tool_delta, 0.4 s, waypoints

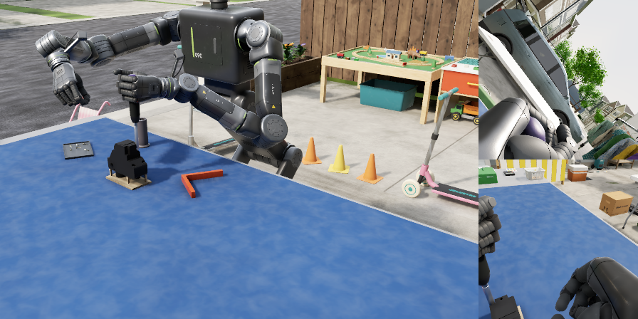R -449 424 1476, 52 85 3, 5 0 -100, 0, tips 18 37 106, 18 57 108, 7 43 74, -10 40 66, -22 39 60. L -366 339 1455, -99 -13 10, 9 11 99, 0, tips 36 -63 103, 20 -35 70, 6 -34 70, -9 -30 65, -22 -31 60. Base. Camera 1423, 0 38 93, 100 0 0

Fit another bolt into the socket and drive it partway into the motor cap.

R500500500t500500500i500500500m500500499r500500500l500500500 L490501499500499500500t499498499i501490484m500489492r499489490l500490488 B500500500
